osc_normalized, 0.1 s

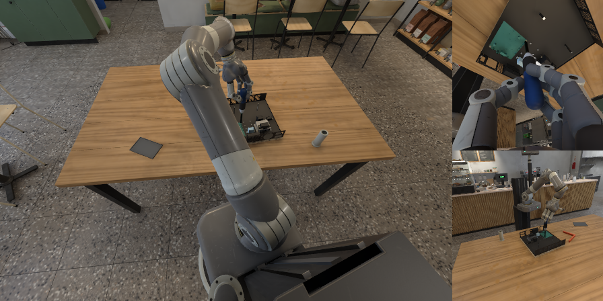R 610 -194 217, -27 -26 -93, 48 -87 10, 25, tips 0 -16 175, 30 5 173, 0 32 180, -30 8 174. Base. Head -22 57. Camera 5 130 781, 51 -20 -84, -37 -93 0

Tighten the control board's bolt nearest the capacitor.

[0.003, -0.001, 0.003, 0.000, 0.000, 0.000, 0.86, 0.000, 0.000, 0.000, 0.000, 0.000, 0.000, 0.000, 0.000, 0.000, 0.000, 0.000, 0.000, 0.000, 0.000, 0.000, 0.000, 0.000]
